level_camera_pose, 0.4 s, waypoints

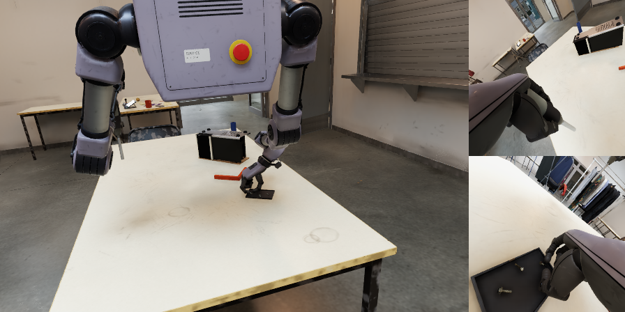R 29 590 1185, -9 100 -3, -97 -10 -21, 3, tips 16 33 108, 22 59 109, 5 44 74, -11 40 66, -27 38 59. L -470 226 1117, 0 100 0, 20 0 -98, 25, tips 15 -20 124, 22 -61 125, 5 -59 125, -12 -43 56, -28 -40 51. Base. Camera 591, -2 33 94, 100 7 0
R507647546491600497403490479003t500500500i500500500m500500500r500500500l500500500 L382557529500600500520500402025t500500500i500500500m500500500r500500500l500500500 B500500500

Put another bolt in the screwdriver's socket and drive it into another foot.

R509648547491600497402491480004t500501500i500500501r500500499 L382556529500600500520500402010t505458483i498521491m500518491 B501500500
